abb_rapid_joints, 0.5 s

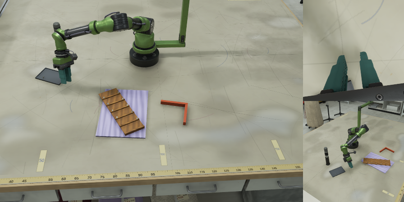R joints 22 58 -68 97 51 91 -19, 254 -406 63, 35 3 -93, 80 -52 29, 26. Camera 1506 -97 1079, -73 7 -68, 8 100 2
MoveAbsJ [22.2,58.3,-68.3,97.3,51.1,91.3,-19.1], vmax, fine, tool0;
g_MoveTo 26.1;

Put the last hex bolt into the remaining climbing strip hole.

MoveAbsJ [43.3,71.3,-70.5,77.2,54.9,104.9,15.1], vmax, fine, tool0;
